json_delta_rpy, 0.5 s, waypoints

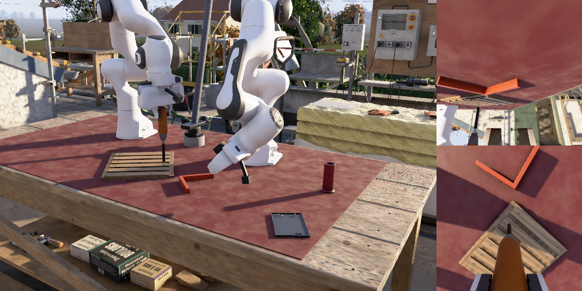R 392 142 994, 2 7 -100, 99 -17 0, 34. L 473 436 862, 10 -72 -69, 99 15 0, 16. Camera 1625 1195 1341, -80 -52 -28, -55 84 1

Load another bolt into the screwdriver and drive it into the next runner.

{"right": {"position": {"x": -0.4, "y": 0.2, "z": -1.5}, "grip": 0.31}, "left": {"position": {"x": 7.2, "y": 98.0, "z": -15.1}, "rotation": {"roll": 18.4, "pitch": 2.7, "yaw": 9.4}}}
